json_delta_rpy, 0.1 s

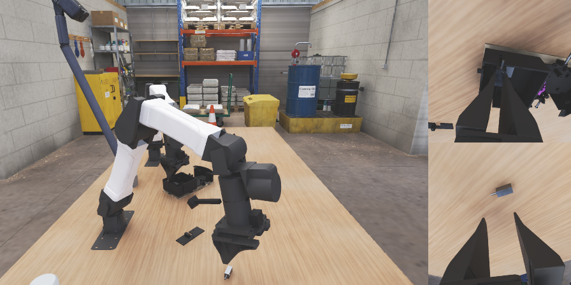R 402 -506 73, 18 -10 -98, 50 86 1, 40. L 197 -56 70, 8 0 -100, 69 72 5, 12. Camera 368 -1014 498, 0 96 -30, 100 -1 -1

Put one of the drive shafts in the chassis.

{"left": {"position": {"x": -0.1, "y": 0.0, "z": -2.2}, "rotation": {"roll": 0.3, "pitch": 0.1, "yaw": 0.0}, "grip": 0.11}}
